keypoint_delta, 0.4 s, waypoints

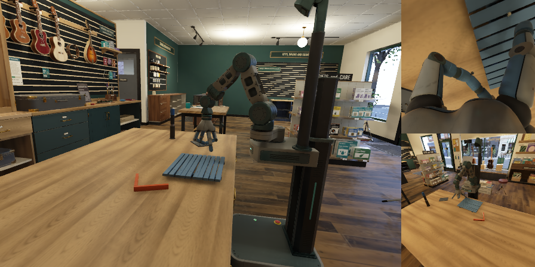R 37 337 1191, -2 100 -8, -97 -4 -26, 0, tips 0 -6 127, 115 0 145, 0 7 127, -119 0 143. Base. Camera 398, 1 21 98, 100 -4 0

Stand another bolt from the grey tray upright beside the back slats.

R524510413499499485498500499t500501500i500500500m500499499r500500500 B500500500
